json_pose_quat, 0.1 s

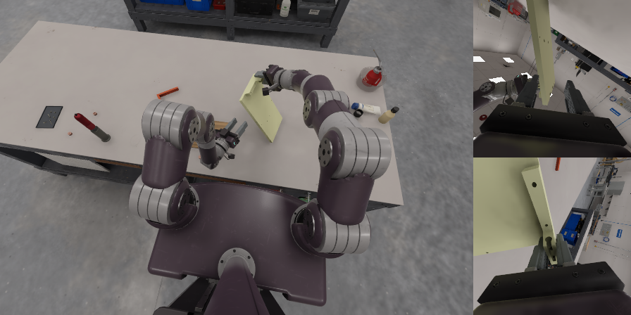R 681 16 268, 54 65 -54, 14 56 82, 20. L 496 75 164, 90 -43 0, 40 85 -35, 52. Base. Camera 3 8 918, 39 6 -92, 16 -99 0
{"right": {"position": [0.681, 0.016, 0.268], "rotation": [0.218, 0.194, 0.855, 0.428], "gripper": 0.020}, "left": {"position": [0.496, 0.075, 0.164], "rotation": [0.651, 0.031, 0.707, -0.273], "gripper": 0.052}, "base": [0.000, 0.000, 0.000]}

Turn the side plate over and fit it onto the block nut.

{"right": {"position": [0.688, 0.005, 0.288], "rotation": [0.241, 0.237, 0.807, 0.485], "gripper": 0.000}, "left": {"position": [0.515, 0.060, 0.164], "rotation": [0.650, 0.031, 0.709, -0.272]}}
